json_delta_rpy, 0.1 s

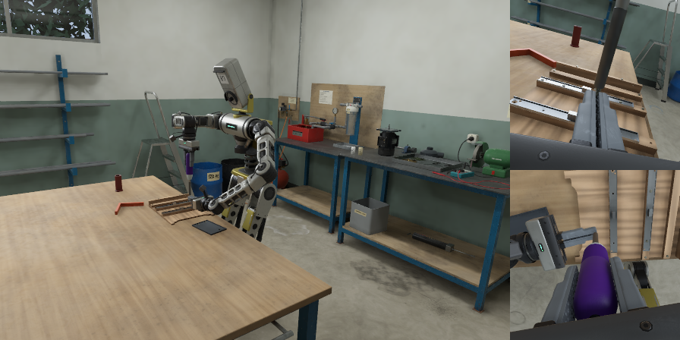R 422 99 280, 1 0 -100, 17 -98 0, 33. L 419 107 97, 16 -99 -6, -99 -16 0, 2. Base. Camera 1187 1719 708, -57 -78 -25, -81 58 3

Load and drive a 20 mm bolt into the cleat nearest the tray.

{"right": {"position": {"x": 0.0, "y": 0.0, "z": -1.4}, "grip": 0.22}, "left": {"grip": 0.03}}
